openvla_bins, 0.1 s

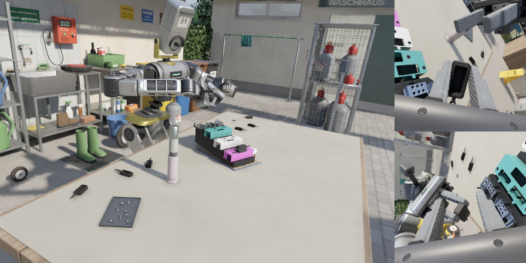R 65 -146 1249, 49 13 86, 13 97 -22, 45. L 55 -143 1328, -31 60 -74, -77 -61 -18, 25. Base. Camera 526, 7 -94 -32

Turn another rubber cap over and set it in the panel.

132 126 130 142 128 116 104 140 123 125 116 119 143 0 128 128 128
